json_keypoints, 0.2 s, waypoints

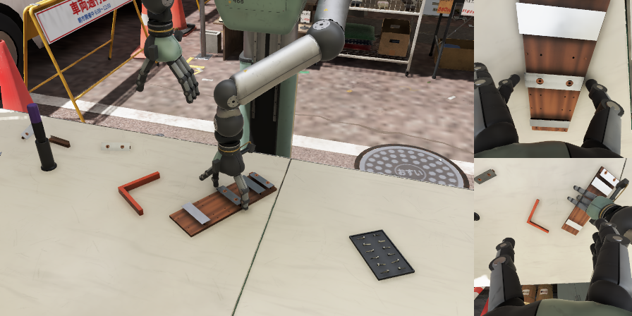R 576 -117 319, 0 0 -100, 0 100 0, 126, tips 0 -75 145, 23 74 147, 0 74 147, -23 74 147. L 579 55 25, -2 0 -100, 54 84 -1, 111, tips 0 65 145, 23 -100 132, 0 -63 147, -23 -100 132. Base. Camera 1525 361 808, -80 -24 -56, -29 96 1
{"right": {"points": [576.4, -116.8, 439.3, 575.9, -189.9, 319.4, 576.2, -43.8, 319.3], "thumb": [0.0, -75.3, 145.1], "index": [23.0, 73.6, 146.7], "middle": [0.0, 73.6, 146.7], "ring": [-23.0, 73.6, 146.7]}, "left": {"points": [581.6, 55.1, 144.7, 614.4, 110.5, 24.1, 544.0, 0.1, 25.3], "thumb": [0.0, 65.5, 145.0], "index": [23.0, -100.0, 131.6], "middle": [0.0, -63.1, 147.0], "ring": [-23.0, -100.0, 131.6]}, "base": [0.0, 0.0, 0.000]}

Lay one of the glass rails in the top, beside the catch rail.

{"right": {"points": [576.3, -116.6, 439.3, 575.9, -189.7, 319.3, 576.2, -43.6, 319.2]}, "left": {"points": [580.7, 53.9, 152.7, 614.1, 110.2, 32.3, 543.0, -1.5, 33.2], "thumb": [0.0, 66.5, 145.0], "index": [23.0, -102.1, 129.4], "middle": [0.0, -63.5, 146.9], "ring": [-23.0, -101.5, 130.4]}, "base": [0.0, 0.4, 0.000]}
